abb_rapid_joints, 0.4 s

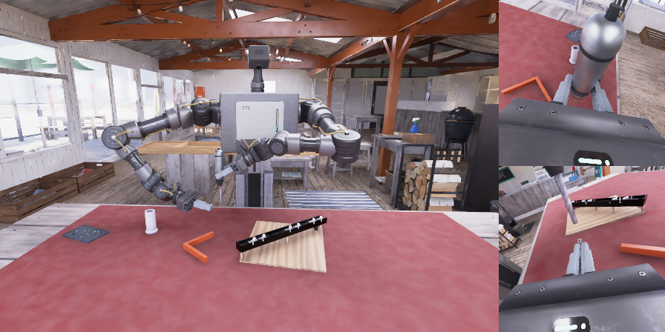R joints 44 75 -123 121 26 24 -145, 270 -239 82, 33 91 -24, 93 -35 -6, 1. L joints 74 5 -96 125 -27 -31 -94, 286 -190 230, -7 -87 -49, -100 8 0, 35. Torso joints 743. Base. Camera 1359 -188 527, -96 11 -24, 11 99 0
T_ROB_R: MoveAbsJ [44.3,74.5,-123.4,121.1,26.2,23.9,-145.3], vmax, fine, tool0;
T_ROB_R: g_MoveTo 1.4;
T_ROB_L: MoveAbsJ [73.9,5.2,-96.1,124.6,-27.1,-30.7,-94.3], vmax, fine, tool0;
T_ROB_L: g_MoveTo 35.4;
Set_torso [742.7];
Set_base [0.0,0.0,0.0];

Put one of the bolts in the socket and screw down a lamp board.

T_ROB_R: MoveAbsJ [42.7,69.0,-121.8,121.7,28.0,18.4,-149.0], vmax, fine, tool0;
T_ROB_R: g_MoveTo 0.0;
T_ROB_L: MoveAbsJ [72.4,5.5,-96.6,123.9,-26.2,-30.8,-96.3], vmax, fine, tool0;
T_ROB_L: g_MoveTo 0.5;
Set_base [0.1,0.1,0.0];
